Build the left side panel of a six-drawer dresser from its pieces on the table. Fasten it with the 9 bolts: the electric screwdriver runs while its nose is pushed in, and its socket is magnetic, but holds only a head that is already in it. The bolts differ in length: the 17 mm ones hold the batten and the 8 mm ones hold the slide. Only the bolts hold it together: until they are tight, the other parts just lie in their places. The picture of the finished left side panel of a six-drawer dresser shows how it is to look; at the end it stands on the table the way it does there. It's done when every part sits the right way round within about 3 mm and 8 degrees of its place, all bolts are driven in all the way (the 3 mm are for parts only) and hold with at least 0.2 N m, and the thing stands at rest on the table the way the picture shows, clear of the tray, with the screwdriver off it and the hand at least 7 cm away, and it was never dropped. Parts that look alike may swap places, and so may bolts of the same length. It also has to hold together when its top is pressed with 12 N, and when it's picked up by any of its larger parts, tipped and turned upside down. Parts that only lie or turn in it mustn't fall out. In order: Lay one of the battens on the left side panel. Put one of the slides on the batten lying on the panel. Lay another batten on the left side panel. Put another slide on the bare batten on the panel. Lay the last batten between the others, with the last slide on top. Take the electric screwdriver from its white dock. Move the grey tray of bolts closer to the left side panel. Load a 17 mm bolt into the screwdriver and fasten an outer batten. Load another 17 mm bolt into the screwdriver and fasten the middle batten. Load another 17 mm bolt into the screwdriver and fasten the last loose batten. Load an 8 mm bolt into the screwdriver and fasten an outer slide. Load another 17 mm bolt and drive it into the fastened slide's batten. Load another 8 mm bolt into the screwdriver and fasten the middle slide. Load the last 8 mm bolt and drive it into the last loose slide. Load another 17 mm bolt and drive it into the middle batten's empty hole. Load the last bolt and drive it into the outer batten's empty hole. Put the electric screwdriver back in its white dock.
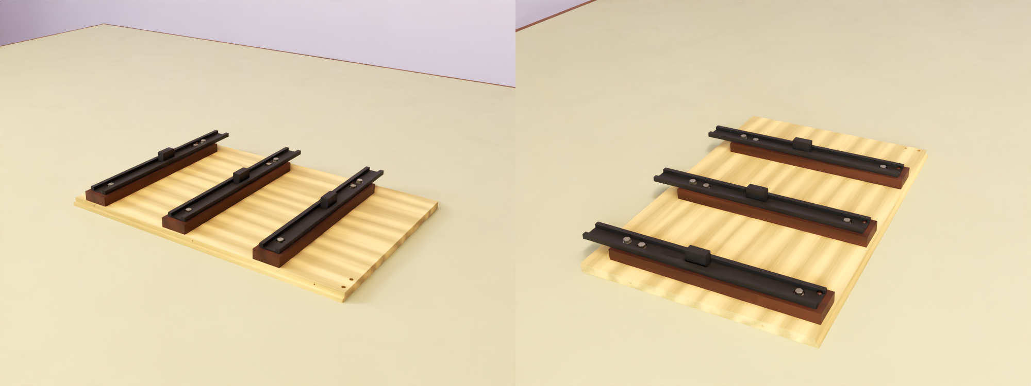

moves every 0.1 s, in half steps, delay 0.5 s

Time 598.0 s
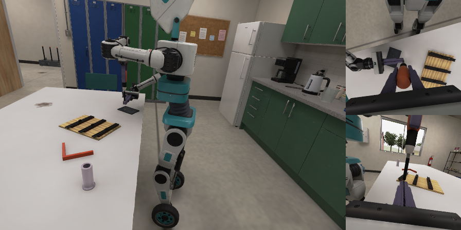C524 R420626562493513401400500507001e488579645 L420586562501600499510499401035e421527488

L502500499
hold
hold
hold
hold
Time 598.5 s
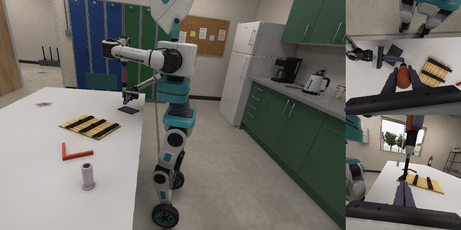C524 R420626562493513401400500507001e488579646 L420586562501600499519499402035e421527489

hold
hold
hold
hold
hold
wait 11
